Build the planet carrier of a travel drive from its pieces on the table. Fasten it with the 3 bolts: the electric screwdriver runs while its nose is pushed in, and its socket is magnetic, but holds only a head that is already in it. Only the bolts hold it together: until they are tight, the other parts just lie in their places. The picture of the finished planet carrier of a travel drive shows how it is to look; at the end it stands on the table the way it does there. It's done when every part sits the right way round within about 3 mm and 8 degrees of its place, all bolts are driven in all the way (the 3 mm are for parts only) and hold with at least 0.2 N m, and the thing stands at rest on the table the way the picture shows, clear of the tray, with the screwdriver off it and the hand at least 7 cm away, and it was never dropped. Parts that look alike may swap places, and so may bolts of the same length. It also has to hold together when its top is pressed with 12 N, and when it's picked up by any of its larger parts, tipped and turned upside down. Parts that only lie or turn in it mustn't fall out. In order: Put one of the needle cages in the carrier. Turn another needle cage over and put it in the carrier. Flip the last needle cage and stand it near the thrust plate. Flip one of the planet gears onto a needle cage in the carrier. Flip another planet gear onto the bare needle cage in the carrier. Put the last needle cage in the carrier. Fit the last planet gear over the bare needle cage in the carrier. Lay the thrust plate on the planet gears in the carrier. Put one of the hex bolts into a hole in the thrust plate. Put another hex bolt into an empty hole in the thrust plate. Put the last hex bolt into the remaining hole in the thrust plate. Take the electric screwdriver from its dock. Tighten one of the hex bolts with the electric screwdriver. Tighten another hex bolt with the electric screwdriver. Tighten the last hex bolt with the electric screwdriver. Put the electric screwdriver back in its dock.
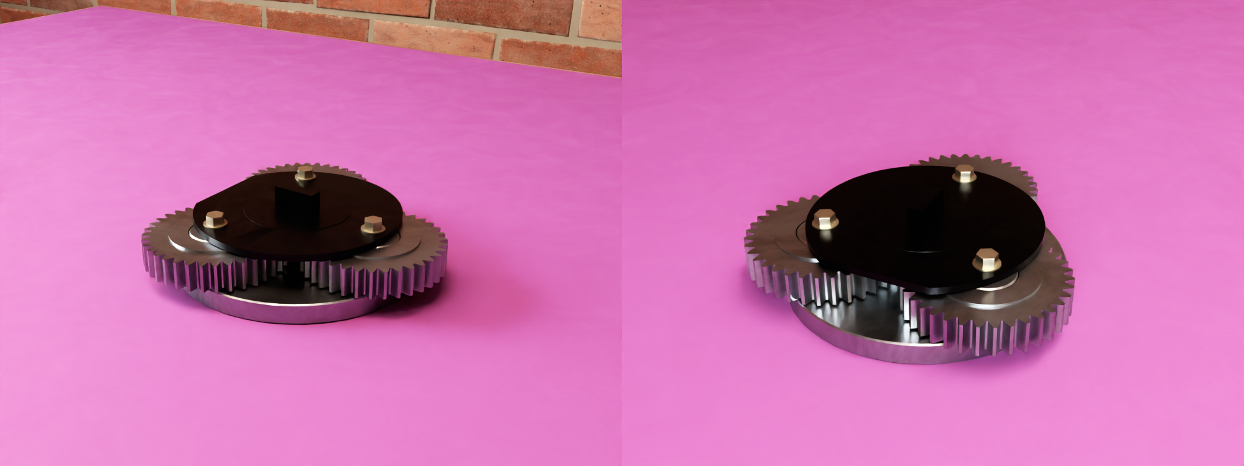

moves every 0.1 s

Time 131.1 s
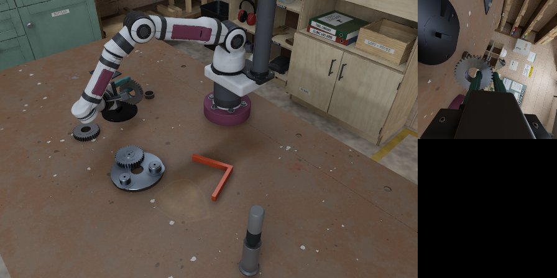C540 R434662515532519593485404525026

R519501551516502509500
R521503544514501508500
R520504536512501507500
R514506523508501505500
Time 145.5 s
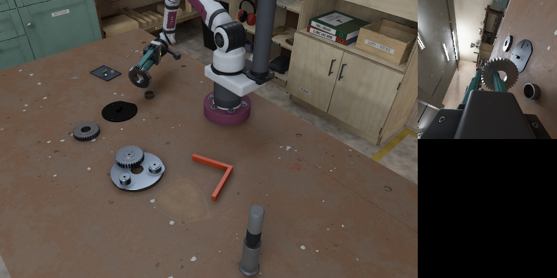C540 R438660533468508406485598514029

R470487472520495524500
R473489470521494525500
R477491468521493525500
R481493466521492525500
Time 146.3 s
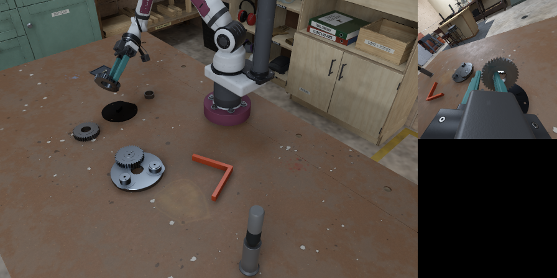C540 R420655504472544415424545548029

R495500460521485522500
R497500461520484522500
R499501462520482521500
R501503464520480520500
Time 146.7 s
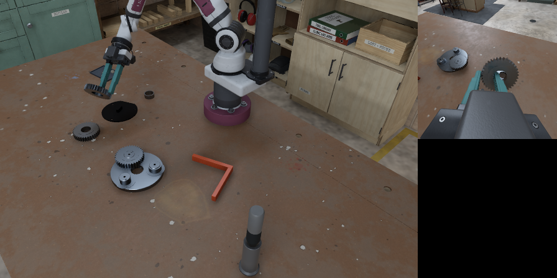C540 R419656488475560424407507536029

R504504465520479519500
R506504465519478519500
R508503465518477518500
R510503466518477517500
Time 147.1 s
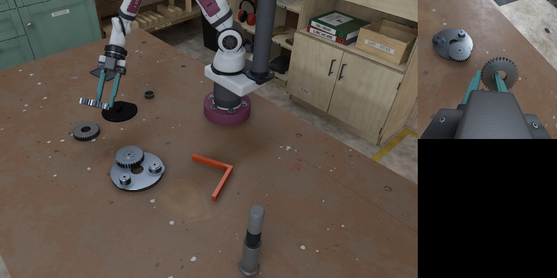C540 R421659473480575437403477503029

R512504467517476515500
R514505468517474514500
R516505470517473513500
R518504472516473512500
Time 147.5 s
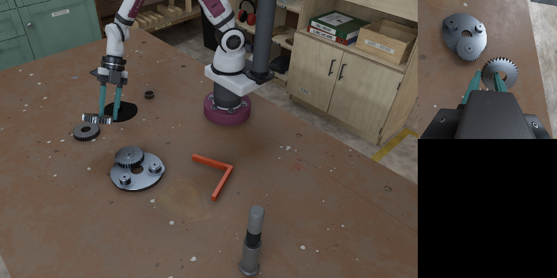C540 R427662460485586452415464462029

R521504475515473510500
R523504477515472509500
R525506478515471508500
R526507479514471506500
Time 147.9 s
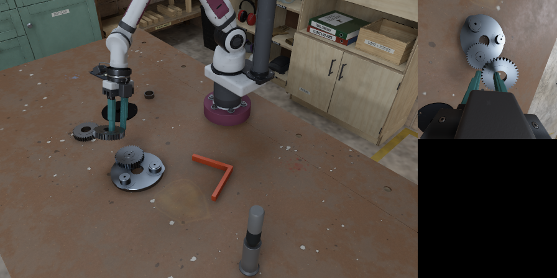C540 R436665450490594469443469424029

R528508480513471504500
R530509482513470503500
R532510486513469502500
R533511490512470501500
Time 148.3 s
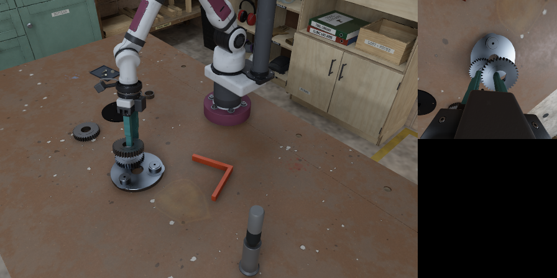C540 R449669443496599486482485403029

R532512494511473499500
R528513497509477498500
R521511499506483498500
R513510500503490499500
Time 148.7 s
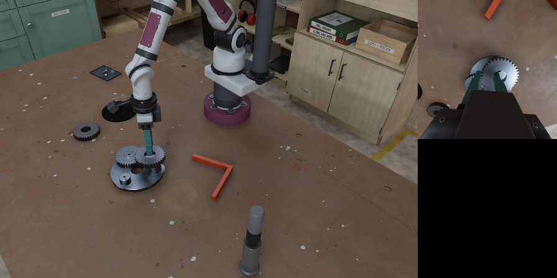C540 R459674441499600499513499401029

R506507501501495499500
R502504501
R500501500
hold
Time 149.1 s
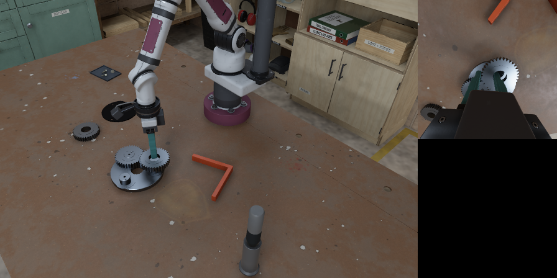C540 R462678442500600501520501402029

hold
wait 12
R500499500500500500500
R500501499503500501500
R499502498506500501500
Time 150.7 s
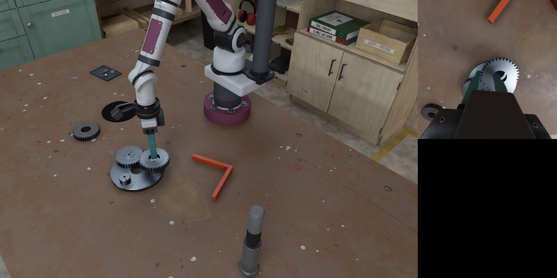C540 R461678442500600503519503402029

R500503498507500501500
R500502498505500501500
R500502498502500501500
R500501499
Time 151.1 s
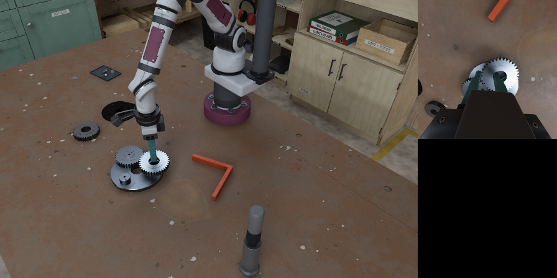C540 R461680441498599511519511402029

R500501500
R500501500
R500501500
R500500501
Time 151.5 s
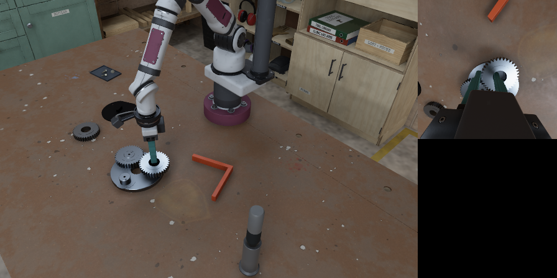C540 R461681441498599511519511402029

R500500502
R500500502
R500500502
R500499502
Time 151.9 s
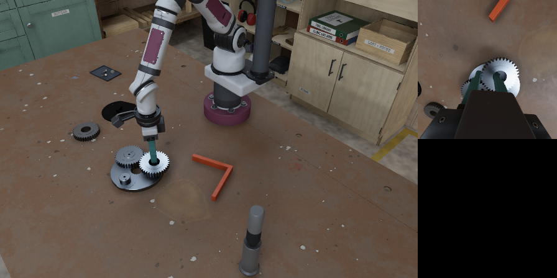C540 R461681442498599511519511402029

R499498501
R498498501
R498498501499500500500
R498499501497501500500
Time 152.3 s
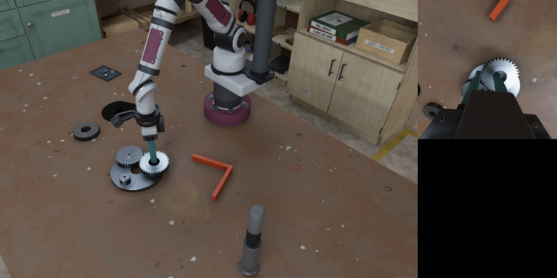C540 R461681442499600509520509402029

R498499501496501500500
R499500501496501500500
R500500501495500500500
R500500500495500500500
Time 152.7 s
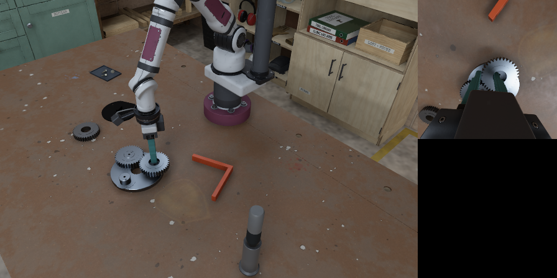C540 R461682442500600504519504402029

R500500500
R500500500
hold
R500499499
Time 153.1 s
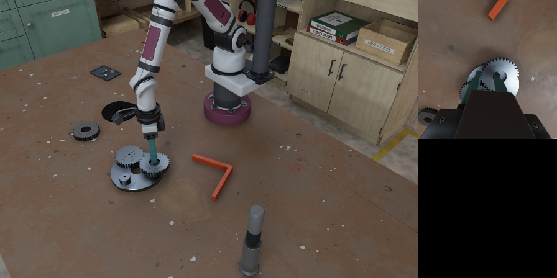C540 R461683442500600501519501402029

hold
hold
R500499500
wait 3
R500499500499500500508
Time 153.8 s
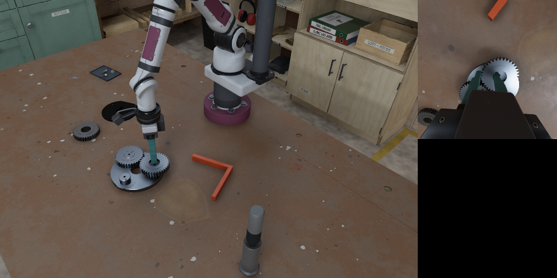C540 R461683442500600501519501402029

hold
R500500500500500500514
R500500500501500500503
hold
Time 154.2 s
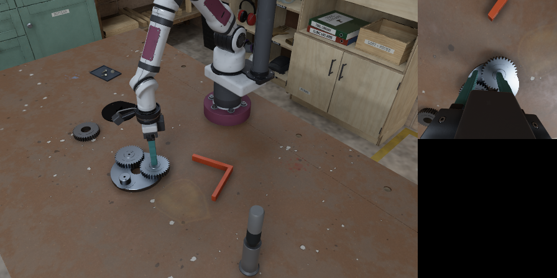C540 R461683442500600501519501402043

hold
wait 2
R500500500500500500505
hold
hold
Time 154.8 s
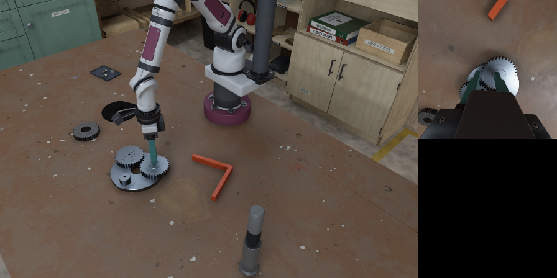C540 R461683442500600501519501402037

hold
hold
R499498500
R499495500
R499491500
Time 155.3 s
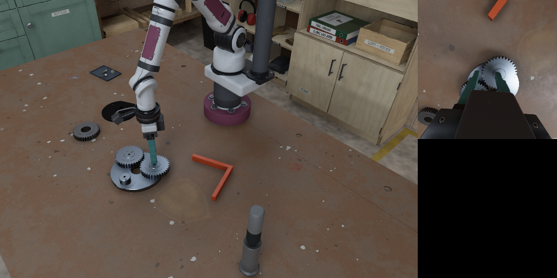C540 R461682442500600501519501402037

R499488500
R499486500
R499486500
R500489500
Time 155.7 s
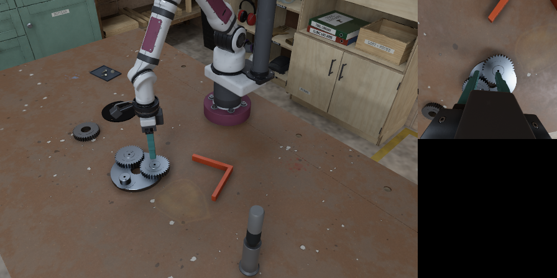C540 R461676442500600501519501402037

R500493500
R500496500
R500498500
hold
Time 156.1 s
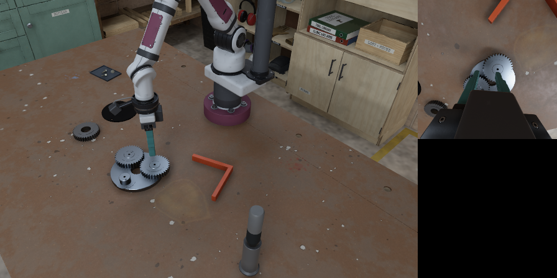C540 R461674442500600501519501402037

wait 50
R500500501500501500517
R498500504500506500500
R495501509500514500500
R490501515500524500500
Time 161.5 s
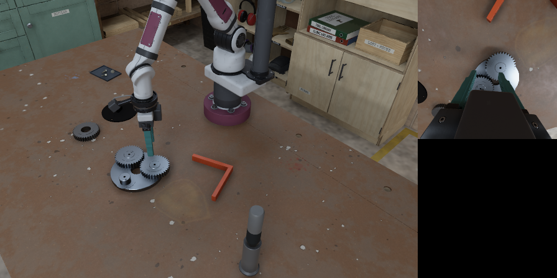C540 R460674443500600501510501400052

R487502521500533500500
R485502526500540500500
R484502530500543500500
R483502531500545500500
